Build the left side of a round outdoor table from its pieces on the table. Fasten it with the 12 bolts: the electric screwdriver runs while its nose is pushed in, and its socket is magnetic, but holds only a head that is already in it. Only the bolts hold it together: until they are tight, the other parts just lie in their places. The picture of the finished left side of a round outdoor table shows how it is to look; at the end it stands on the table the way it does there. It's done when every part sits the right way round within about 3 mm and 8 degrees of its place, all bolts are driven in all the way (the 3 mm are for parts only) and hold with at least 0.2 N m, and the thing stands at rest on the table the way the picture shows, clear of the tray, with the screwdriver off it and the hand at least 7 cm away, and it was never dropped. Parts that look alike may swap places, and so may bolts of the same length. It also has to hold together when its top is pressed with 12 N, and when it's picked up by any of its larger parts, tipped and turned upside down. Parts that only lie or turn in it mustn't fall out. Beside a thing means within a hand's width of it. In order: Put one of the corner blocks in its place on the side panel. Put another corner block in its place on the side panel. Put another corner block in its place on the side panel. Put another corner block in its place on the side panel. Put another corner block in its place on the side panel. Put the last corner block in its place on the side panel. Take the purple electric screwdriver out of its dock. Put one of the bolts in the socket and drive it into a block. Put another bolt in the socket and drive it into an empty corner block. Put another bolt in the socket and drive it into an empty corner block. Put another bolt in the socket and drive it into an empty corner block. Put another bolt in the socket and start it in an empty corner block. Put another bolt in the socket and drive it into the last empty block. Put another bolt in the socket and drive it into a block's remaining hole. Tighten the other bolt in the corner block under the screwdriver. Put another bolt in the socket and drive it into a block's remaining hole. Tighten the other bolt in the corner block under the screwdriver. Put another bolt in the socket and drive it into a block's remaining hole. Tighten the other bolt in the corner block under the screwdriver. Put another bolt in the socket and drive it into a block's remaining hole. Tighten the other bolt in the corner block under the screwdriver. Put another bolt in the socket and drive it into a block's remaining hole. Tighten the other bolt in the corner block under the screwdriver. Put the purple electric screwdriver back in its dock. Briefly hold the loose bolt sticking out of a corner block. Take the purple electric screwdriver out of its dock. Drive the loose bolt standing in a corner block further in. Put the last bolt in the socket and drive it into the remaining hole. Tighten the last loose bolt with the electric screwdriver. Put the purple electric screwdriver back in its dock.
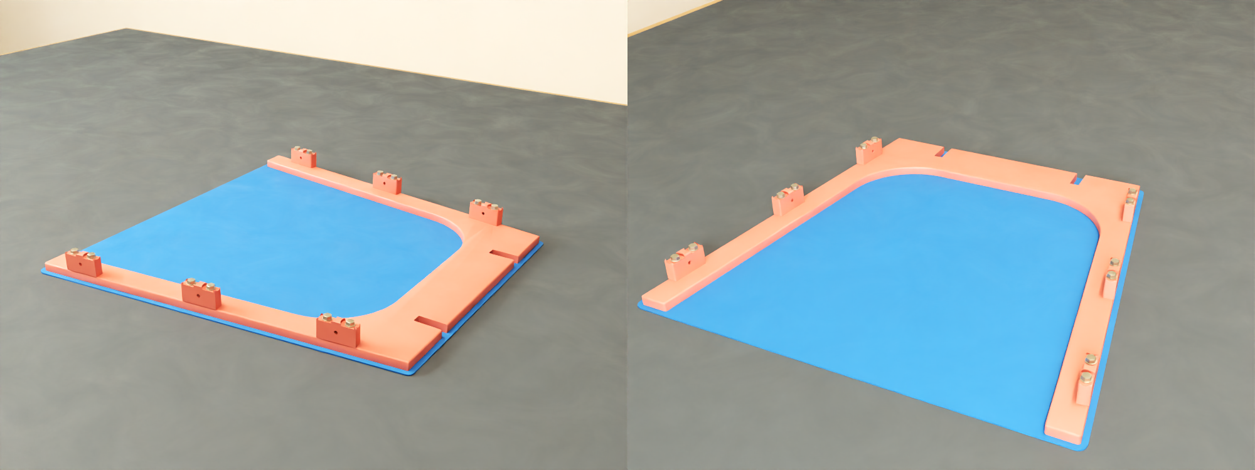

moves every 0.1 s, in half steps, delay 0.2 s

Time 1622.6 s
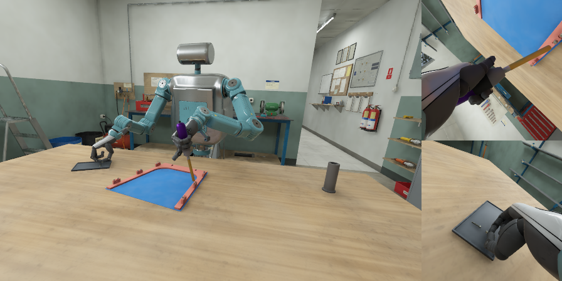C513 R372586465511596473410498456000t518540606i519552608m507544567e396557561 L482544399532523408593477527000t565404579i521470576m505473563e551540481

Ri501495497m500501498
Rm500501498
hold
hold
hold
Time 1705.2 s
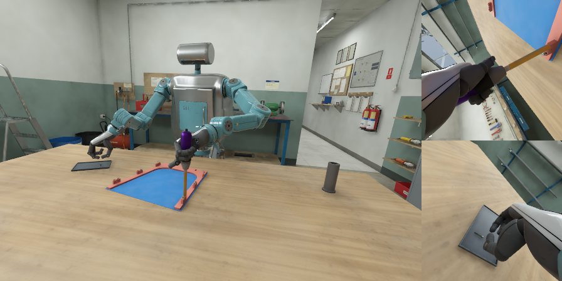C513 R374580459501600491404499473000t518537606i519558608m507543574e395546543 L481548376493535407600499492000t564404579i521470576m505473563e556522470

hold
L500514500
hold
hold
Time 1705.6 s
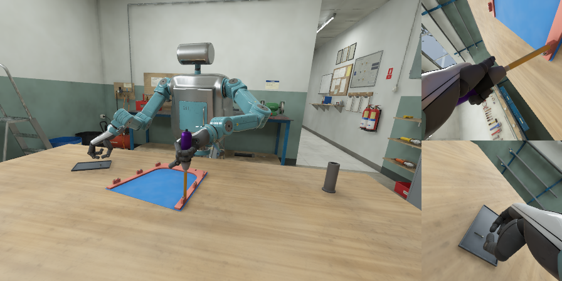C513 R374580459501600491404499473000t518537606i519558608m507543574e395546543 L481548376493535407600499492000t564403579i521470576m505473563e556522470

hold
L500514500
hold
L501516502
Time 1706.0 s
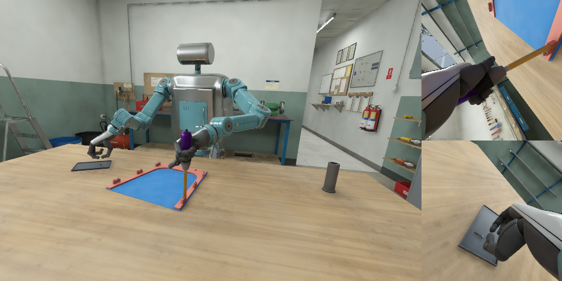C513 R374580459501600491404499473000t518537606i519558608m507543574e395546543 L481548376493536407600499492000t563403579i521471575m505474562e556522471

hold
hold
L502514499
hold
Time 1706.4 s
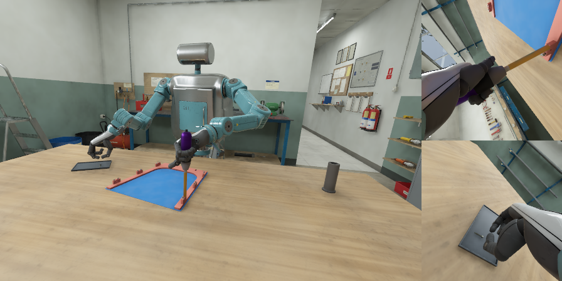C513 R374580459501600491404499473000t518537606i519558608m507543574e395546543 L481549376493535407600499492000t564403579i521471576m505473562e556522471

hold
hold
hold
L500516500
